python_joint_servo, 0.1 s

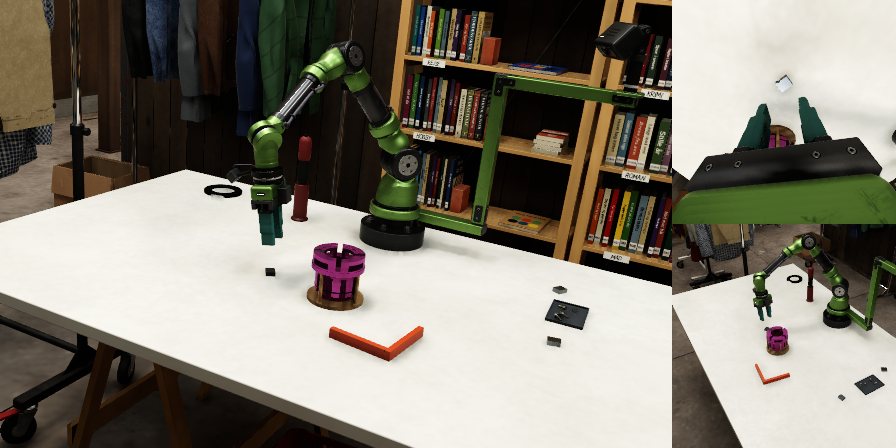R joints 43 32 29 98 -28 68 -133, 401 -128 92, -3 14 -99, -98 -21 0, 41. Camera 1676 620 633, -86 -40 -32, -45 89 9
arm.servo_j([0.751, 0.558, 0.505, 1.715, -0.486, 1.184, -2.314])
arm.gripper.move(0.041)

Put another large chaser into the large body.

arm.servo_j([0.757, 0.616, 0.525, 1.679, -0.558, 1.198, -2.498])
